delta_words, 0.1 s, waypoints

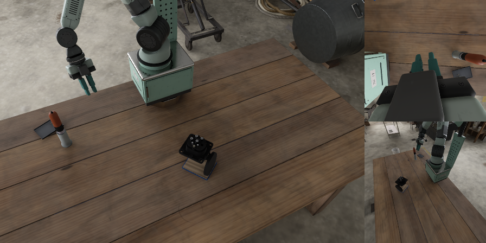R -355 846 856, 27 90 -33, -78 0 -62, 18. Camera 1113, 1 77 64, 100 -2 0

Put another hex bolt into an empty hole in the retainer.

R left 64 down 26 away 10 tipaway 6 cw 16 tipleft 4
